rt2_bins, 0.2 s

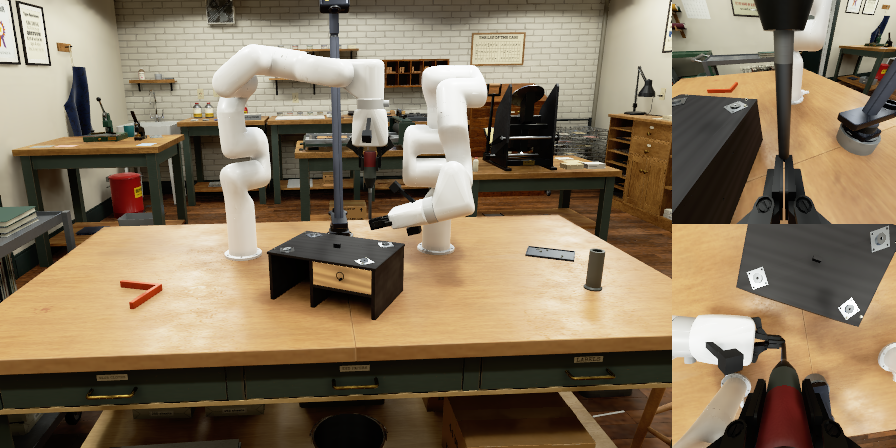R 261 79 342, 1 -1 -100, -21 -98 0, 36. L 268 103 160, -35 -89 -30, -93 36 0, 2. Camera 1756 -84 585, -96 4 -27, 5 100 -1

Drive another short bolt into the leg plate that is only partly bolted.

0 128 128 128 128 128 128 255 128 128 128 128 128 128 210
